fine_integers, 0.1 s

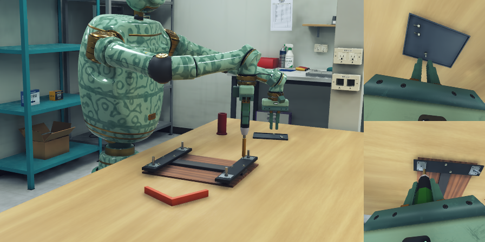R 602 -146 165, 0 0 -100, 34 -94 0, 30. L 555 380 39, 1 -1 -100, -94 -35 0, 13. Base. Camera 1163 -1779 502, -43 88 -20, 90 44 2
60224,-14647,16457,-30917,-5469,-5,2957,55482,37969,3857,25782,-17884,141,1288,0,0,0

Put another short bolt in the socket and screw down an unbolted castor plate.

60288,-14635,16293,-30932,-5477,40,48,55464,37972,3875,25783,-17885,145,1288,0,0,0
